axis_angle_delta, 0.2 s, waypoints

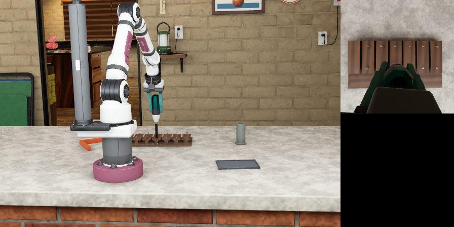R 453 -74 149, 36 -1 -93, -6 -100 -1, 33. Camera -1460 -347 487, 98 11 -18, 11 -99 -2

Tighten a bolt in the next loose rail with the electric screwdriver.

position: 0.0 0.0 -0.4; rotation: -0.10 0.99 -0.08 0.5; gripper: 0.0
